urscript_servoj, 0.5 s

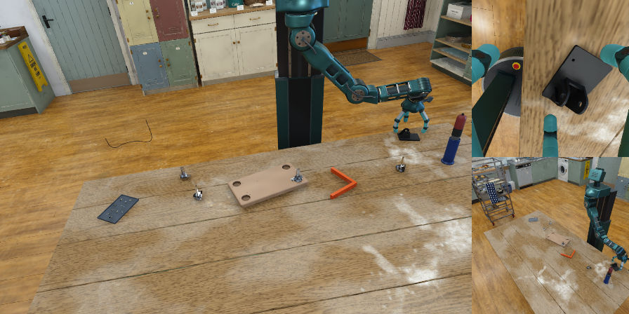R joints -90 36 62 40 -91 100, 9 507 38, 0 1 -100, 99 -13 0, 117, tips 0 -67 152, 58 33 153, -58 33 152. Torso joints 647. Base. Camera 1420 -88 870, -81 -15 -56, -10 99 -11
servoj([-1.5712, 0.6357, 1.0739, 0.6927, -1.5876, 1.7540])
rq_move(53)
set_thumb([0.000, -0.067, 0.152])
set_index([0.058, 0.033, 0.153])
set_middle([-0.058, 0.033, 0.152])
set_torso([0.647])
set_base([0.000, 0.000, 0.0000])

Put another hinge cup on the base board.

servoj([-1.5532, 0.6346, 1.1735, 0.6992, -1.6767, 1.8060])
set_index([0.058, 0.034, 0.152])
set_middle([-0.058, 0.034, 0.152])
set_base([0.000, 0.000, -0.0001])
